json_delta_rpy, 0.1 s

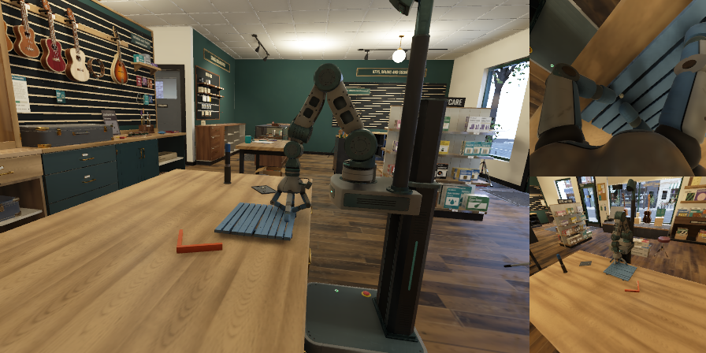R 338 156 14, 0 12 -99, 100 -3 0, 13, tips 0 -16 127, 120 0 141, 0 16 127, -121 0 141. Base. Camera 289 1224 398, 14 -97 -21, -99 -15 4

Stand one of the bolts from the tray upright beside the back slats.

{"arm": {"position": {"x": -0.1, "y": 0.2, "z": 1.0}, "grip": 0.09}}
